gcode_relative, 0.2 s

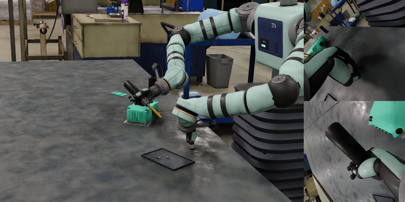R 610 -34 136, 83 54 14, 33 -27 -90, 0, tips 13 47 98, 20 42 104, 3 28 100. L 441 165 4, -13 -1 -99, 25 97 -4, 0, tips 15 -35 90, 16 -45 91, 5 -37 53. Base. Camera 919 1482 566, -24 -93 -27, -97 24 3

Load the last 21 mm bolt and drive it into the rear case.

T1 G91 G1 X0.5 Y1.1 Z-3.0 A1.3 B0.7 C-0.4 S0.0
T2 G91 G1 X-0.2 Y0.2 Z-4.4 A0.1 B-0.1 C-0.1 S0.0
